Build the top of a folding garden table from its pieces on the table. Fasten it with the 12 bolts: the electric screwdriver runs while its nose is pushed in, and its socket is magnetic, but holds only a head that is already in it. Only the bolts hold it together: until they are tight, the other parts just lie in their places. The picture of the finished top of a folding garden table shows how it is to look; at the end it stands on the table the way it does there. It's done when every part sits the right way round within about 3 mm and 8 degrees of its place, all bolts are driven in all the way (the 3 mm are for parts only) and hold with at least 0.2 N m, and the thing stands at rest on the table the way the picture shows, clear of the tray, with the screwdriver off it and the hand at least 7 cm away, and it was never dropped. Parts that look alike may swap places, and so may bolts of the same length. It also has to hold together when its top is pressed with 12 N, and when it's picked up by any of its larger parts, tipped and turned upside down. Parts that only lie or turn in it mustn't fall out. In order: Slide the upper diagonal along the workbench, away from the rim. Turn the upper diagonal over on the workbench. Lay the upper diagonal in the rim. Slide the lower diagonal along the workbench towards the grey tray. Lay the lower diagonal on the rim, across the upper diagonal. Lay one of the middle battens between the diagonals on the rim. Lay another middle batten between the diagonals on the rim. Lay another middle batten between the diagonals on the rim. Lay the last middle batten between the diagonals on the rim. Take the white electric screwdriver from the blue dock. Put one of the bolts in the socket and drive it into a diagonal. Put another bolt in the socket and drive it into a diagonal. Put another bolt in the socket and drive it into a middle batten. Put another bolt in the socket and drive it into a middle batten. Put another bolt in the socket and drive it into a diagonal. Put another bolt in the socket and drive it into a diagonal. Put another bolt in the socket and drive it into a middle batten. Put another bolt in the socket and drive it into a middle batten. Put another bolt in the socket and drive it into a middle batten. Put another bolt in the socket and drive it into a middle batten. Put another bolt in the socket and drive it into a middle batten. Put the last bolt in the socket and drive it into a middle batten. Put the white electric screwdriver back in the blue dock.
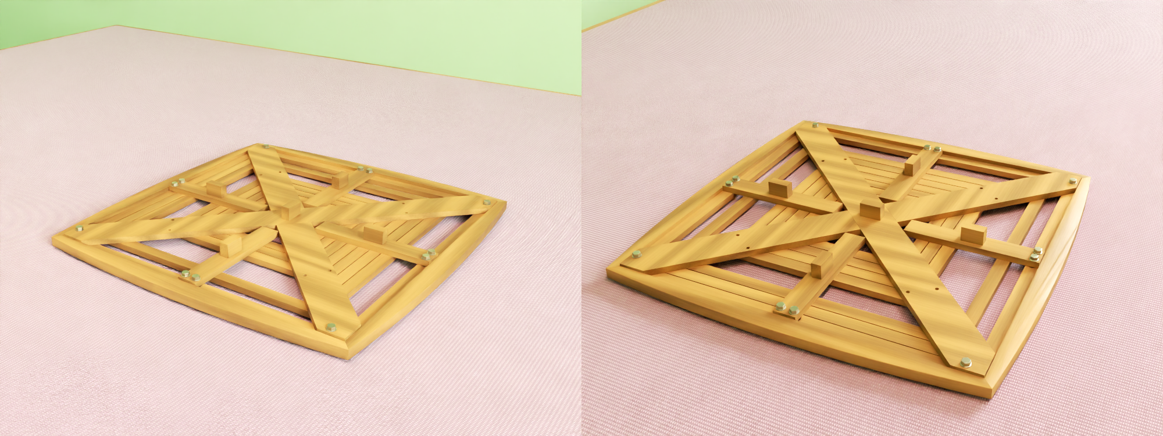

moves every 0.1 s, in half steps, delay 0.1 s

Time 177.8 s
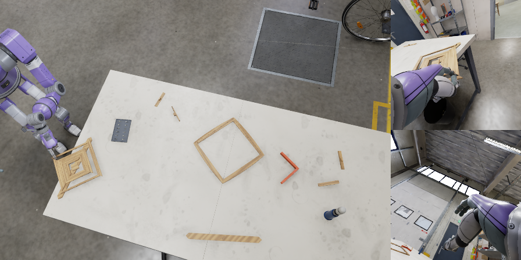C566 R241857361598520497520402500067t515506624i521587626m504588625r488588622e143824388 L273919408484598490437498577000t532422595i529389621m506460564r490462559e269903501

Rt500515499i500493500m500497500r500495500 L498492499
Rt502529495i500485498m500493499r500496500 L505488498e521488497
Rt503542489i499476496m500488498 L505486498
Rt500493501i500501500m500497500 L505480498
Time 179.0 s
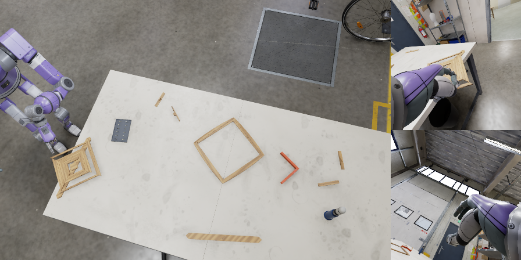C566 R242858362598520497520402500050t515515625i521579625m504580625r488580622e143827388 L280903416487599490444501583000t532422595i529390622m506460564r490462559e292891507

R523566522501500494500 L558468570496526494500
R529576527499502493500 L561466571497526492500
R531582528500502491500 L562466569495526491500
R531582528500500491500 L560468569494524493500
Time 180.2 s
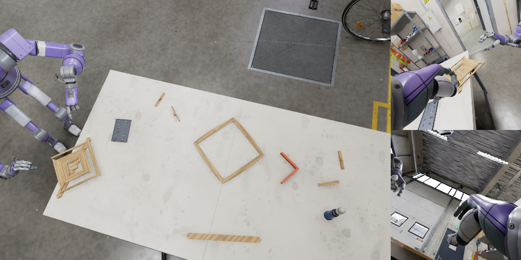C566 R260906379600504495504400500050t515514625i521579625m504580625r488580622e160889402 L317882459498598482497518598000t532422595i529390622m506460564r490462559e305875556

R525562521500502496500 L540480546495516496500
R519546516500502496500 L527486533497512496500
R509524509 L511494514
L505498504
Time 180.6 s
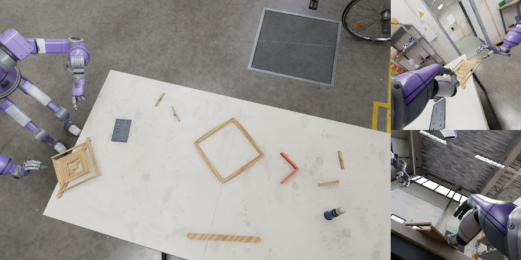C566 R265918383600499495499400500050t515514625i521579625m504580625r488580622e169896406 L325878468499598479508521597000t532422595i529390622m506460564r490462559e305872561

hold
hold
hold
hold
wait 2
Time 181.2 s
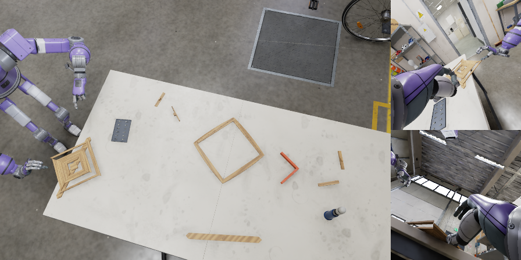C566 R265918383600499495499400500050t515514625i521579625m504580625r488580622e168896406 L325878468499598479508521597000t532422595i529390622m506460564r490462559e305872561

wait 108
Re496514518
Re494524535
R500500500e495530542
Re500528542
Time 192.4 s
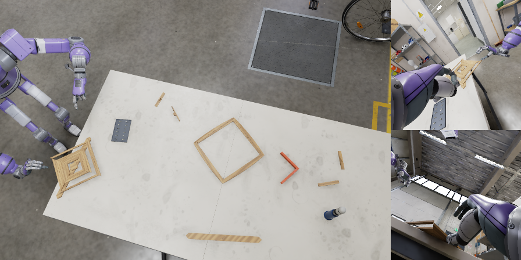C566 R265918383600499495499400500050t515514625i521579625m504580625r488580622e168900411 L325878468499598479508521597000t532422595i529390622m506460564r490462559e305872561

Re505528545
Re510526545
Re512524544
Re516524545
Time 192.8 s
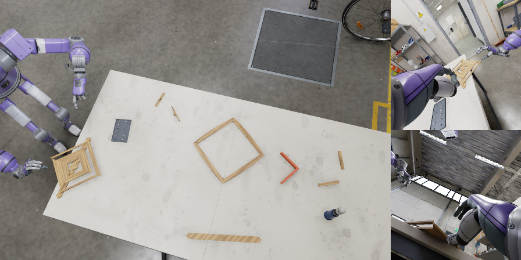C566 R265918383600500495500400500050t515514625i521579625m504580625r488580622e169906420 L325878468499598479508521597000t532422595i529390622m506460564r490462559e305872561

Re521522545
Re524520542
Re520514532
hold
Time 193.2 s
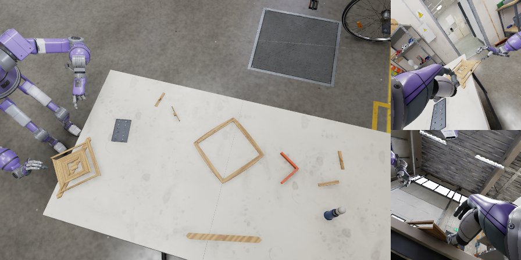C566 R265918383600500495500400500050t515514625i521579625m504580625r488580622e174910429 L325878468499598479508521597000t532422595i529390622m506460564r490462559e305872561

hold
hold
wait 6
Rt500504500i500498500m500499500r500498500
R512506499499500497500t500507500i500493500m500493500r500493500
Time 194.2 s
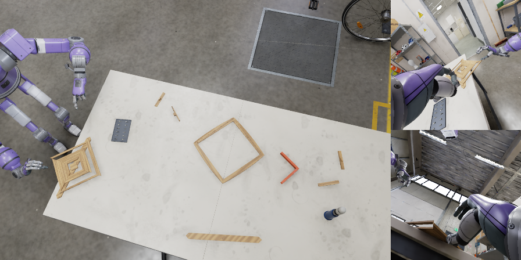C566 R265918383600499495499400500050t515515625i521579625m504580625r488580622e174910429 L325878468499598479508521597000t532422595i529390622m506460564r490462559e305872561

R528512498499498493500i500490500m500490500r500495500
R543514498500498491500t500505500i500495500m500495500r500495500
R547512498499498493500t500504500i500496500m500496500r500495500
R548504501t500507498i500496499
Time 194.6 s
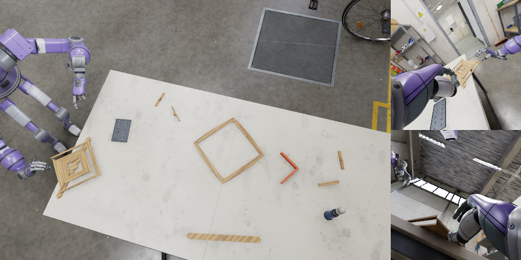C566 R272920382600495496495400500035t515522625i521571625m504572625r488574622e182910427 L325879468499598479508521597000t532422595i529390622m506460564r490462559e305872561

R547498500t501520494i500488497m500494498
R549496499500500500500t503531489i499482495m500490497
R547498498t502523492i500487496m500492497
R540496499t499484505i500509503m500504502
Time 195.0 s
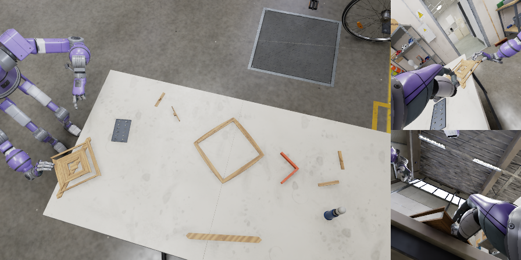C566 R281920382600493496493400501003t517543618i520559622m504564623r488570622e193908424 L325878468499598479508521597000t532422595i529390622m506460564r490462559e305872561

R531496499t498476507i501512503m500507503
R525498499t498473506i500513503
R522498500t499491502i500504501
R513498500t500501500i500499500
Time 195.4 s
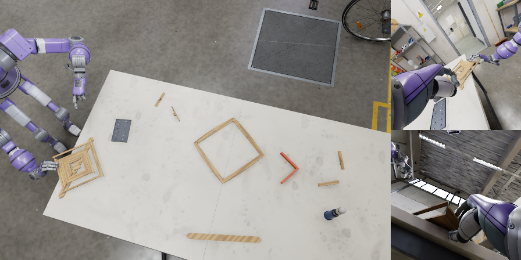C566 R288919382600493496493400501037t515519625i521572626m504569625r488570622e200906422 L325878468499598479508521597000t532422595i529390622m506460564r490462559e305872561

hold
R500500500
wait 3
Rt500505500i500495500m500496500r500496500
Rt500507500i500494500m500495500r500495500
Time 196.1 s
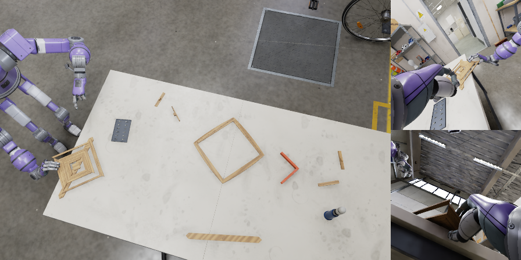C566 R289919382600494496494400501031t515524625i521569626m504569625r488570622e201906422 L325878468499598479508521597000t532422595i529390622m506460564r490462559e305872561

Ri500494500m500495500r500495500
Rt500506500i500494500m500494500r500495500
Rt500506500i500494500m500495500r500495500
Rt500506500i500493500m500494500r500495500
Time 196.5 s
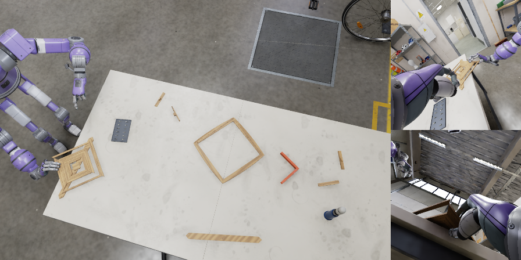C566 R289919382600494496494400501016t515531625i521562626m504562626r488563622e201906422 L325878468499598479508521597000t532422595i529390622m506460564r490462559e305872561

Rt500506500i500493500m500494500r500495500
Rt500506500i500493500m500494500r500495500
Rt500506499i500493499m500494499r500495500
Rt500503499i500496499m500499499r500494500
